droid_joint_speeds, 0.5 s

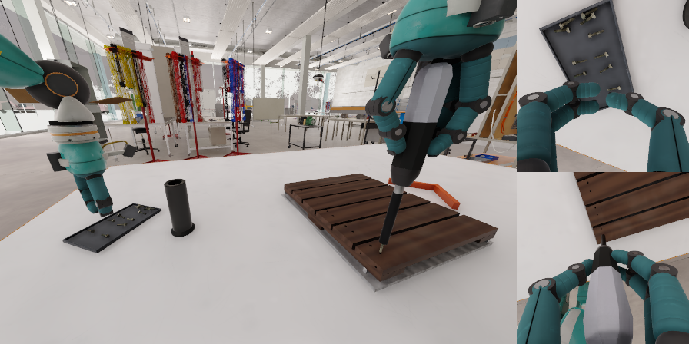R joints 103 78 -67 128 -77 91 -16, 386 -204 211, 0 -3 -100, 0 -100 3, 18, tips 0 -18 144, 12 18 145, -12 18 145. L joints 110 68 -111 93 -77 58 -92, 526 288 47, 0 0 -100, -69 -73 0, 6, tips 0 12 129, 12 -11 131, -12 -11 131. Torso joints 431. Base. Head -4 20. Camera 196 -7 247, 94 -7 -34, -8 -100 0

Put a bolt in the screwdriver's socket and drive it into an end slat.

[-0.02, -0.01, -0.01, 0.00, -0.03, -0.01, 0.00, 0.97, 0.000, 0.000, 0.000, 0.000, 0.000, 0.000, 0.000, 0.000, 0.000, 0.00, 0.00, 0.00, 0.00, 0.00, 0.00, 0.00, 0.95, 0.000, 0.000, 0.000, 0.000, 0.000, 0.000, 0.000, 0.000, 0.000, 0.000, 0.000, 0.000, 0.000, 0.00, 0.00]
